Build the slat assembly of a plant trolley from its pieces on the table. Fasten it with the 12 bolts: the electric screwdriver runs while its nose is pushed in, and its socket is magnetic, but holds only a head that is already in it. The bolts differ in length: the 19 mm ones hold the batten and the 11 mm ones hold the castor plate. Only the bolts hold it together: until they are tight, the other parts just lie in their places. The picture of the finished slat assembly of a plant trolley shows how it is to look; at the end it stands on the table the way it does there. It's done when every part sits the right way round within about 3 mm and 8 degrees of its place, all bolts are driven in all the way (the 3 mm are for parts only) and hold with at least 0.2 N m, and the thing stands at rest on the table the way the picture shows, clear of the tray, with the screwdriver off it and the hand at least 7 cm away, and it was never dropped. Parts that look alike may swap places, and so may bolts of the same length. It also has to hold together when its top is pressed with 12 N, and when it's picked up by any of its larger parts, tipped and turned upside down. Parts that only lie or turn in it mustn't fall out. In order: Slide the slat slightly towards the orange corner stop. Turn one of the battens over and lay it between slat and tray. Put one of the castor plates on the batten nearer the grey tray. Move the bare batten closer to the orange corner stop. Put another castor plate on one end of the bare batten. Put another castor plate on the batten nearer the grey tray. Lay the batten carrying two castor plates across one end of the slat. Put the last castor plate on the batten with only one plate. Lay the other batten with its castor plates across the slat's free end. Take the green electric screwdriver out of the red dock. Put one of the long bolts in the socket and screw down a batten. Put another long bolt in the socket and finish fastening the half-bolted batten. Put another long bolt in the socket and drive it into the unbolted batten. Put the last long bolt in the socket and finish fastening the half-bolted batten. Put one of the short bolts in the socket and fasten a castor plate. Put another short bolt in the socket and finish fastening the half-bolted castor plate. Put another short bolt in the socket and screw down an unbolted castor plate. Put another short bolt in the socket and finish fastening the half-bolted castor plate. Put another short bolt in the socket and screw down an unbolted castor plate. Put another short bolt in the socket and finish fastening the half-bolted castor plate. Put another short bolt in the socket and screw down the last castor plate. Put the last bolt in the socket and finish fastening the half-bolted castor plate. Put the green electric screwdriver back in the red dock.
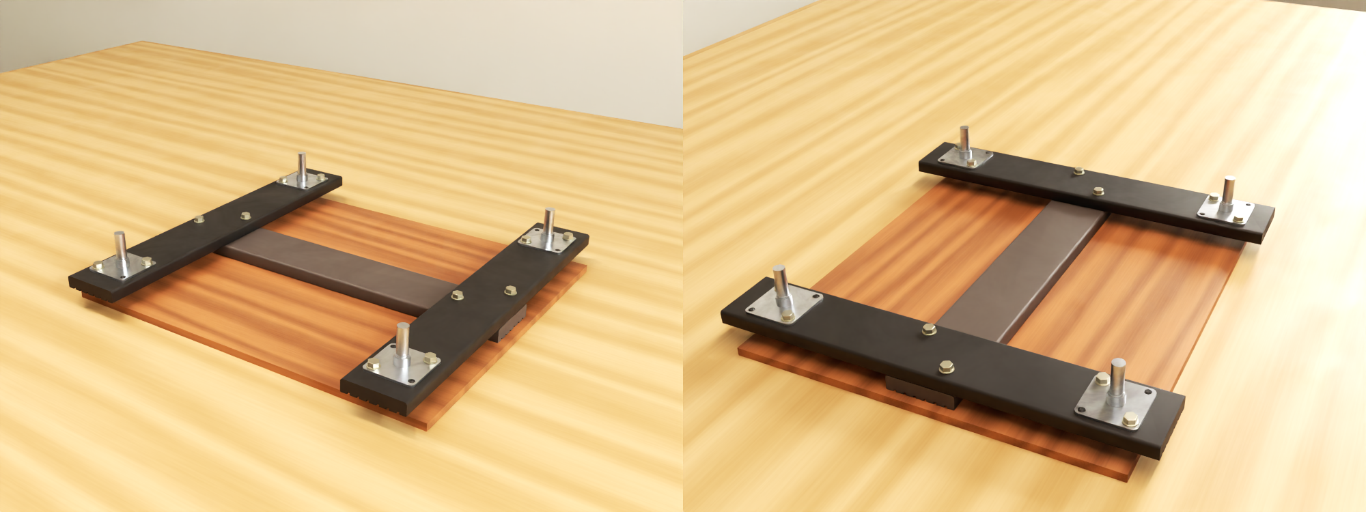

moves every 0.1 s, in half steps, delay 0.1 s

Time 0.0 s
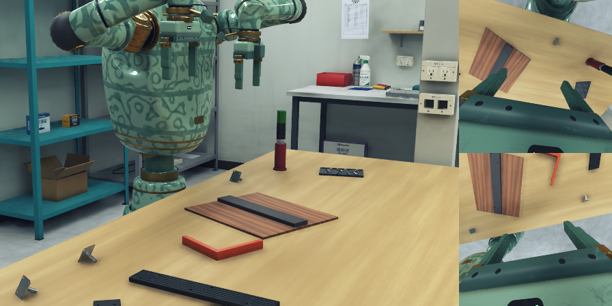C511 R472527639500600500456500410110e406501644 L515541728499600500544500590110e551483791

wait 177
R501500502
R513512506502492499500
R537532517504476500500e532520491
R568556533507456500500e560532486
R594570552506438498500e583538486
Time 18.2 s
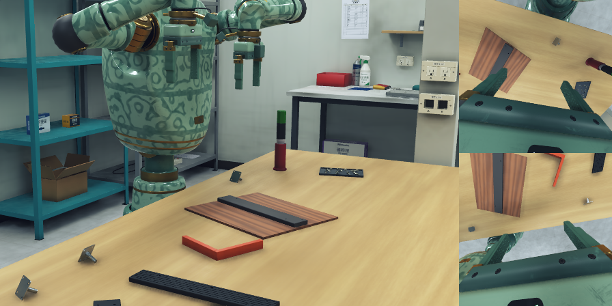C511 R475530641500600501462501407110e408503643 L515541728499600500544500590110e551483790

R608578567503428498500e599538488
R609572576498424497500e603530494 L499498503
R598560573495428496500e597522500
R578542564494438494500e579512505
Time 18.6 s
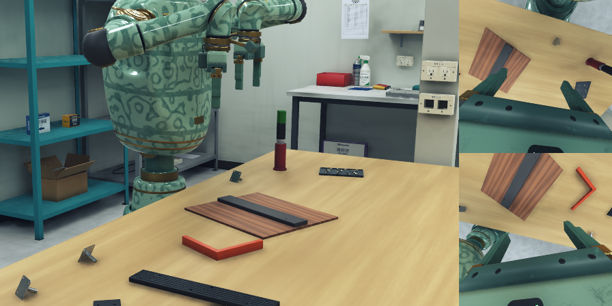C511 R496546653498600504509504400110e428511641 L515541728499600500544500590110e551483790

R549526545495460496500
R521510522498480497500
R504504507
hold
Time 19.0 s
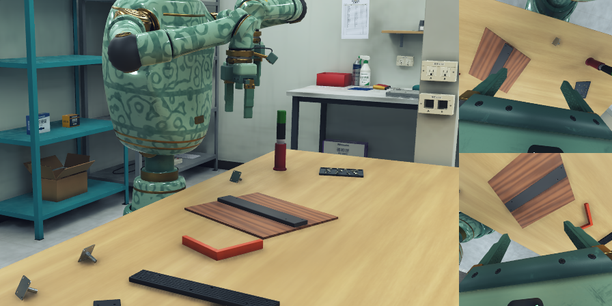C511 R507552662499600500540500408110e440513642 L515541728499600500544500590110e551483791

hold
hold
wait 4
L501500502
L505500508500502500500
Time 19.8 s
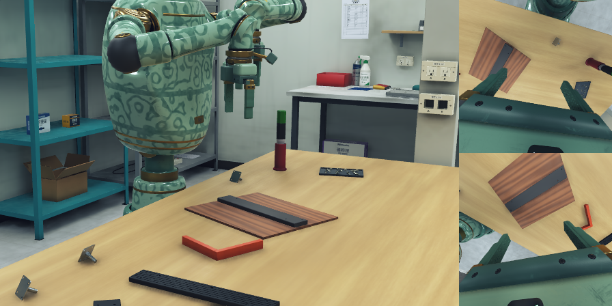C511 R507552662500600500540500408110e439513642 L515541728499600500544500590110e551483791

L514502519500506500500
L527504535500512500500
L539508551500518500500
L552508564500522500500
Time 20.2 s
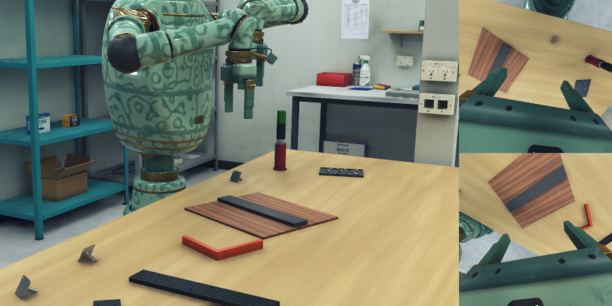C511 R507552662500600500540500408110e439513642 L518542732499600500548500588110e553484795

L561508570500524500500e532530584
L564508576500526500500
L563510578502528499500
L563512578502528499500
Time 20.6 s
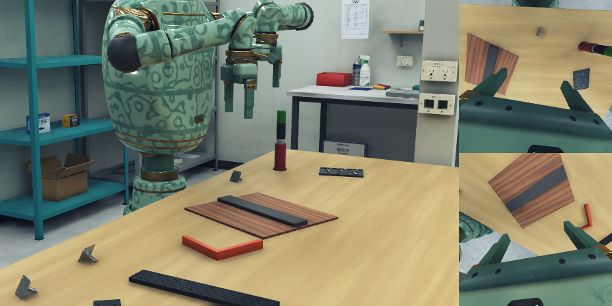C511 R507552662500600500540500408110e439513642 L530544746499600499563501578110e560489812

L564512576502526499500e508534592
L567512576502526499500
L567514576502526499500
L566512574502526499500
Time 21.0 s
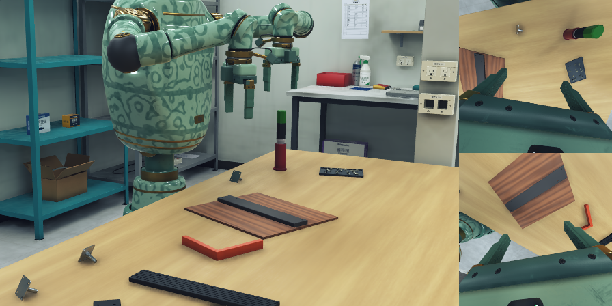C511 R507552662500600500540500408110e439513642 L543546761499600499577501564110e562496832

L564510576502526499500
L563510578502528499500e480530581
L563512578500526500500
L566512579500526500500
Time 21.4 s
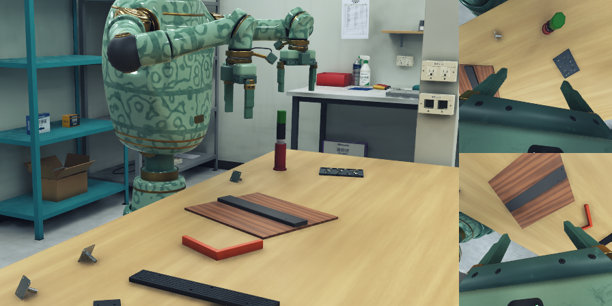C511 R507552662500600500540500408110e439513642 L557549777499600499588501548110e559502849

L564510576502526499500
L558510570502524499500
L549510559502520499500
L536506541502514499500
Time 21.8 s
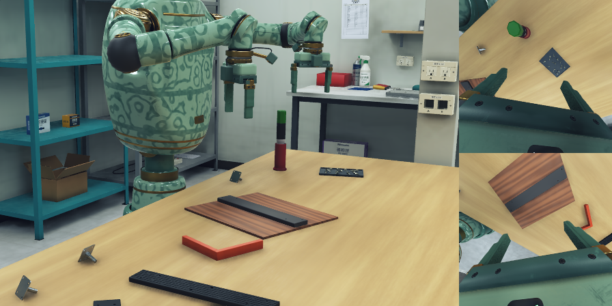C511 R507552662500600500540500408110e439513642 L570551793499600499595501531110e553506863

L520504525502508499500
L509500511500504500500
hold
hold
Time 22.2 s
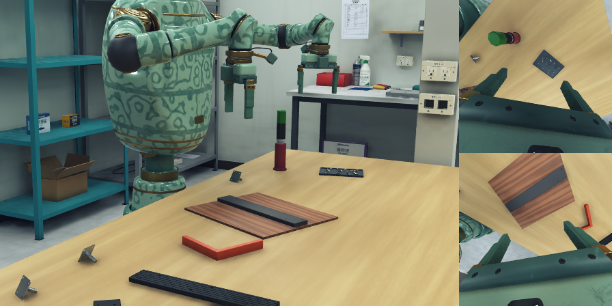C511 R507552662500600500540500408110e439513642 L576552799499600500597501524110e551507867

hold
hold
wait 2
B495500500
B487500500
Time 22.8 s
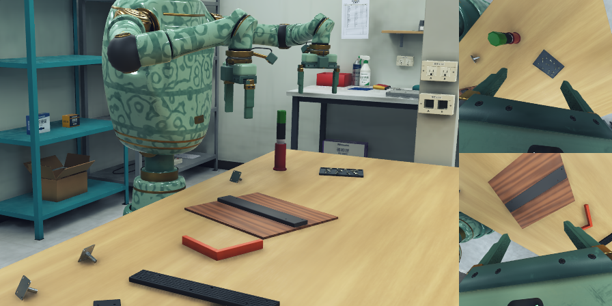C511 R507552662500600500540500408110e439513642 L576552799499600500597501524110e551507867

B484500500
B490500500
hold
L507504496500500500500
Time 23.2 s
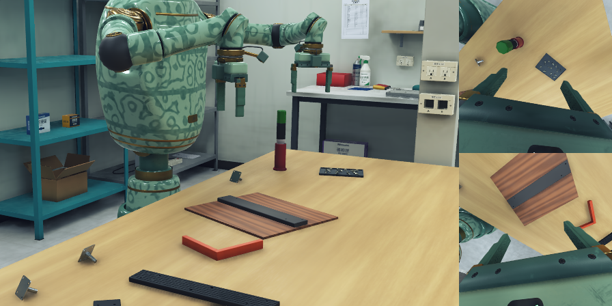C511 R502552665500600500540500408110e435513644 L570552801500600499597501524110e547507869

hold
hold
L497496502
hold
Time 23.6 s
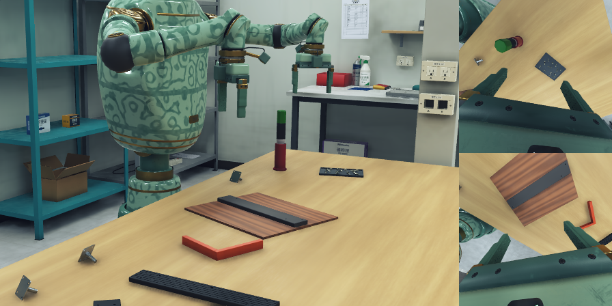C511 R503552665500600500540500408110e435513644 L571552801500600499597501524110e547507869

hold
hold
hold
hold
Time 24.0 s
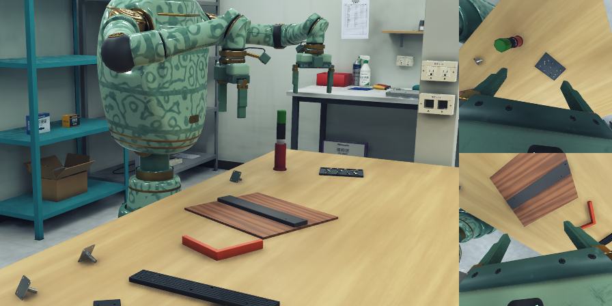C511 R503552665500600500540500408110e435513644 L571552801499600499597501524110e547507869

hold
hold
R498498501 L498498501
hold
Re502506496 Le503508501
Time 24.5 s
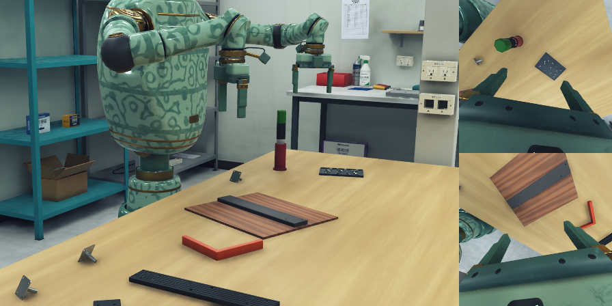C511 R503552665500600500540500408110e435513644 L571552801499600499597501524110e547507869

R500498500 L500498500
Re507514493 Le509518499
Re508516490 Le509520499
Re510522489 Le512524500
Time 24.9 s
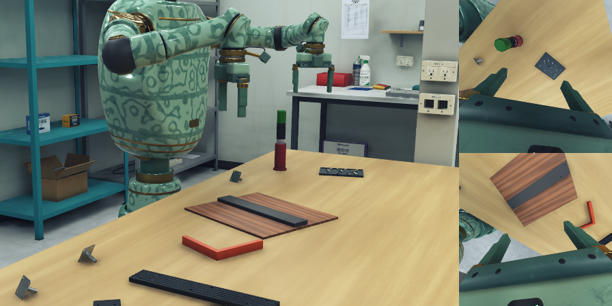C511 R503552664500600500540500408110e436514643 L572552801500600499597501524110e547508869

R500496500e508516490 L500496500e511520498
Re509516492 Le511520498
Le510520496
Re507516493 Le510520496
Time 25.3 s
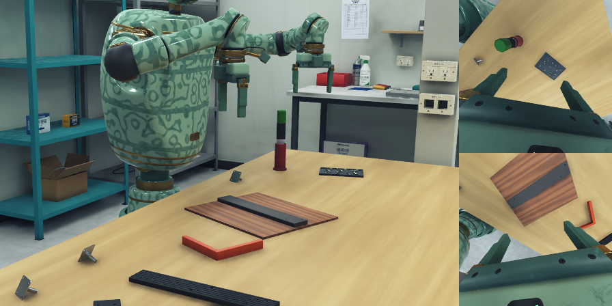C511 R503552665500600500540500408110e438519641 L571552801500600499597501524110e549513868

R500500500 L500500500
Re506512494 Le508514497
R498500501 L498500501
R498504501 L498504501
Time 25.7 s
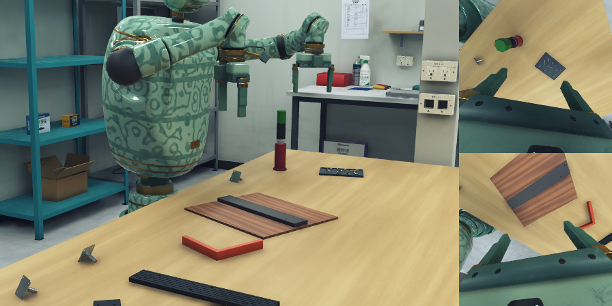C511 R503552665500600500540500408110e439521640 L571552801500600499597501524110e551516868

hold
hold
hold
hold
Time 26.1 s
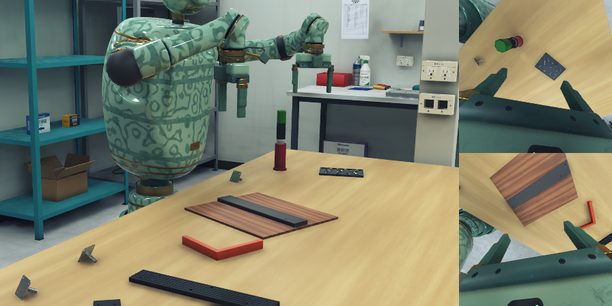C511 R503552665500600500540500408110e439522640 L571552801500600499597501524110e551517868

L500500500
hold
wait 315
R500500500500502500470
R503508501500508500500
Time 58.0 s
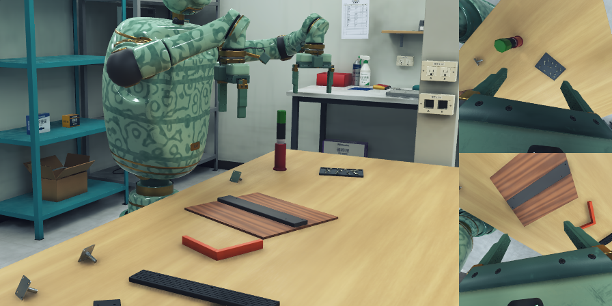C511 R503552665500600500540500408109e439522640 L571552801499600500597501524110e551517868

R507520503500516500500
R517540504500530500500
R524558504500544500500
R531576504500558500500
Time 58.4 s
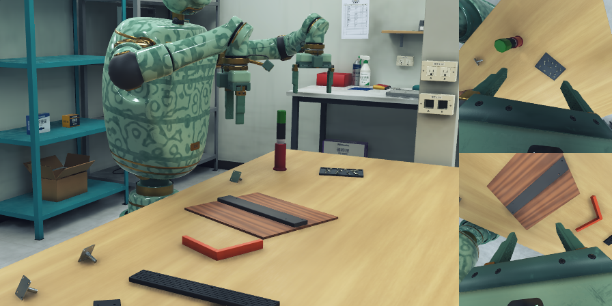C511 R506559665500600500525500403080e440524640 L571552801499600500597501524110e551517868

R534588505500568500500
R536594505499572498500
R536592505499572498500
R536590505499570498500e525546513
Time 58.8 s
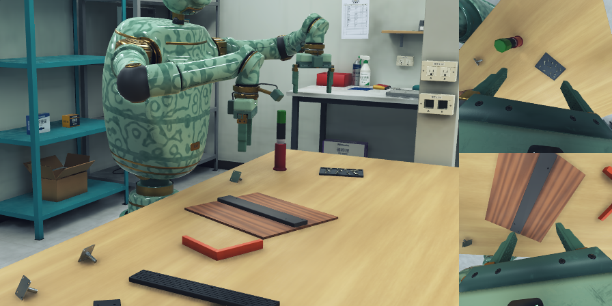C511 R513577666499600500477500403080e445531641 L571552801499600500597501524110e551517868

R536588505499570498500
R532578506499564498500
R527568505499554498500
R518548503499538498500
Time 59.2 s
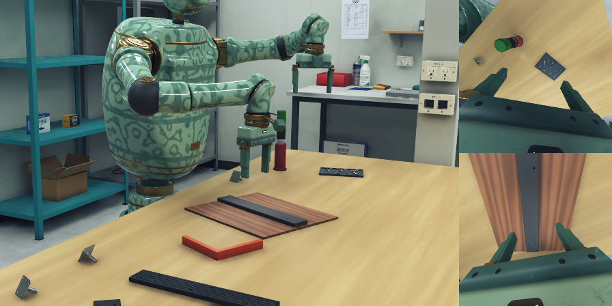C511 R520594667499600500435499424080e451539644 L571552801499600500597501524110e551517868

R512530500499526498500
R504514500
hold
hold
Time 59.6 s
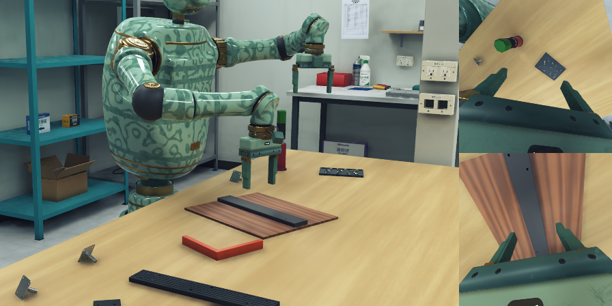C511 R522600667499600500424499435080e453543646 L571552801499600500597501524110e551517868

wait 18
R500502500
R501510502
R501522502502502499500
R499536503
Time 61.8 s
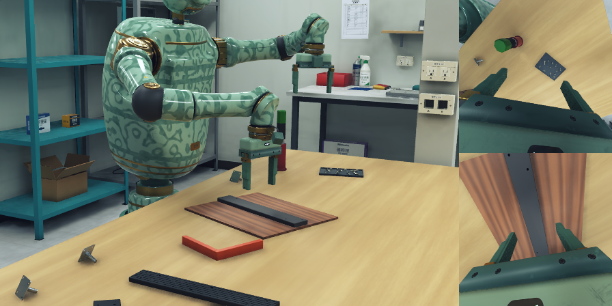C511 R522601667500600500424499435080e453543646 L571552801499600500597501524110e551517868

R500548504
R502554503
R502550503
R501538502
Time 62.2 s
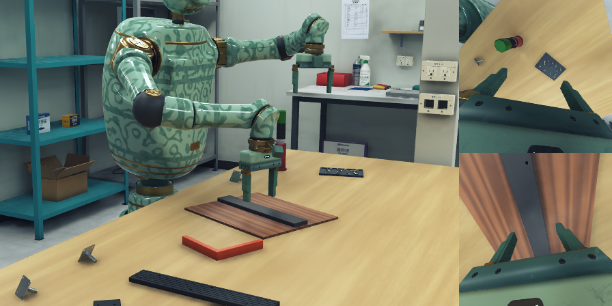C511 R523610668500600500424500436080e453548648 L571552801499600500597501524110e551517868

R500528500
R500518500
R500510500
hold
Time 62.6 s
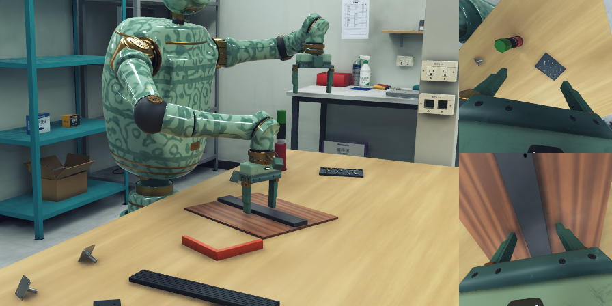C511 R523617668500600500424500436080e453551649 L571552801499600500597501524110e551517868

hold
R498498501500500500460
R498498501500500500460
R500498500500500500460
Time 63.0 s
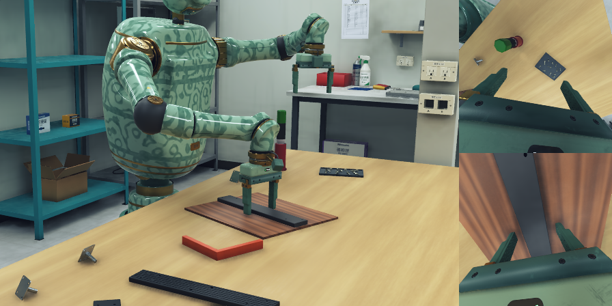C511 R523617668500600500424500436065e453551649 L571552801499600500597501524110e551517868

R500498500500500500490
R500498500500500500490
R500498500500500500490
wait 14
R500496500
R499494498
R499488498500498500500
R498484501499496498500
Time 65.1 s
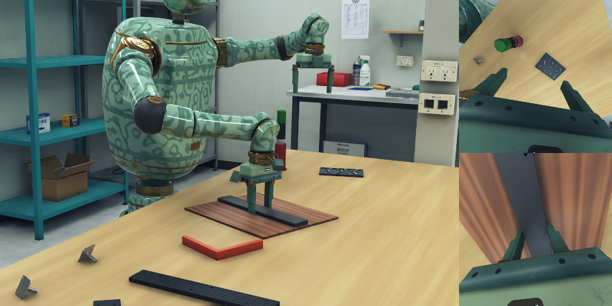C511 R523617668500600501424500436048e453551649 L571552801499600500597501524110e551517868

R497482502499490498500
R494482502500484500500
R492484503500476500500
R491490501500472500500
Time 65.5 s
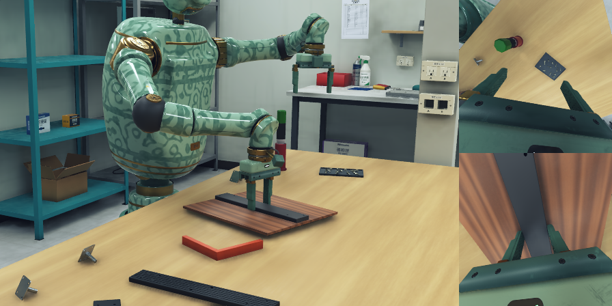C511 R522615668500600500428500430048e453550648 L571552801499600500597501524110e551517868

R489494502500470500500
R489496502500470500500
R489500502500472500500
R492502503500478500500
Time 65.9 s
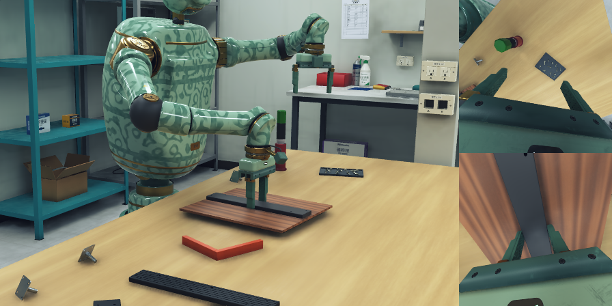C511 R520614668500600500445500416048e451550648 L571552801499600500597501524110e551517868

R494504502500486500500
R497504502500492500500
R498504501500496500500
R498502501
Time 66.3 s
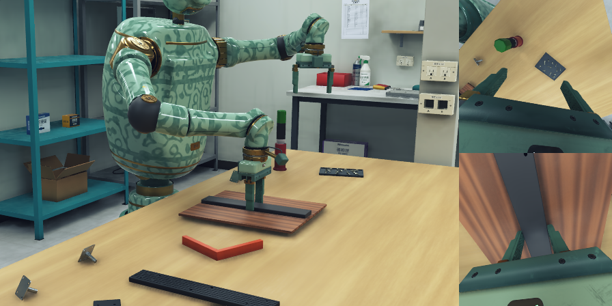C511 R519615668500600500456500410048e450551648 L571552801499600500597501524110e551517868

hold
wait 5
R500496500
R500496500498498501500
R501498502
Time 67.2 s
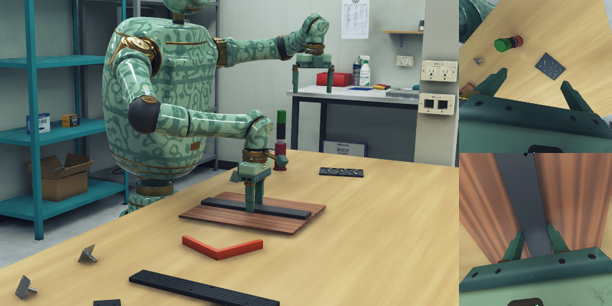C511 R519616668500600500457500410048e450551648 L571552801499600500597501524110e551517868

R501500502
R500502500
R500502500
R500502500
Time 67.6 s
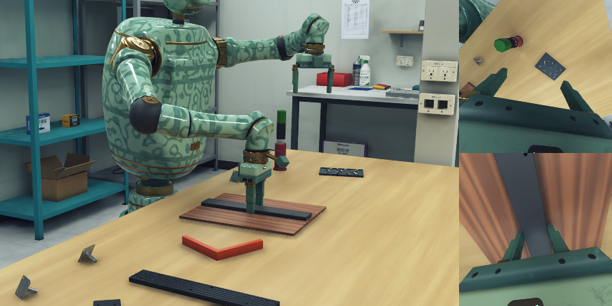C511 R519617668499600500457500410048e451551648 L571552801499600500597501524110e551517868

R500502500
R497502499
R497506499
R500496500500500500500
hold
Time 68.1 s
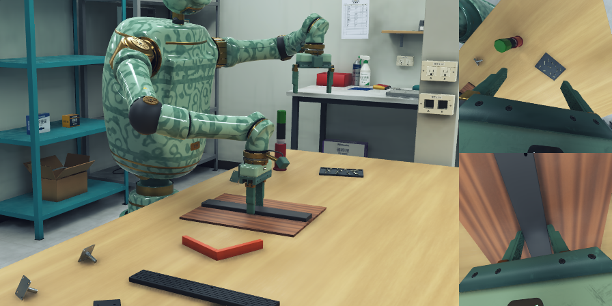C511 R520617668500600500457500409048e451552649 L571552801499600500597501524110e551517868

hold
R498496501
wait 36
R498500501500500500524
hold
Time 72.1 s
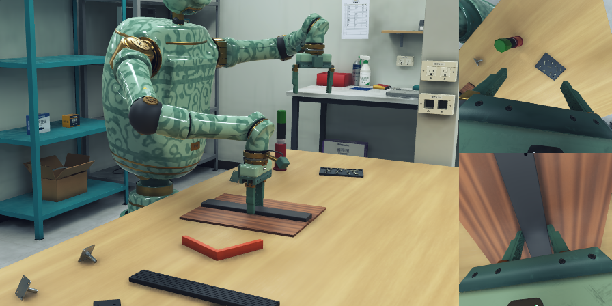C511 R520617668500600500457500409048e451552648 L571552801499600500597501524110e551517868

hold
hold
hold
hold
R498494501
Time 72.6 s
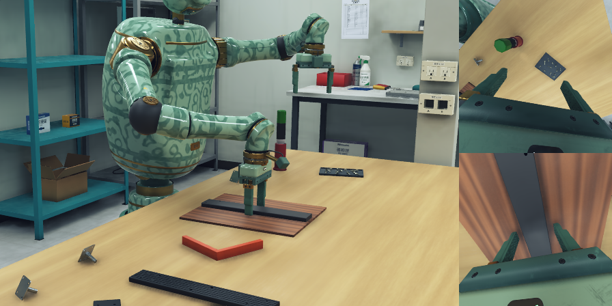C511 R520618668500600500457500410072e451552648 L571552801499600500597501524110e551517868

R500486500
R500472500499500498508
R499456498
R498444494
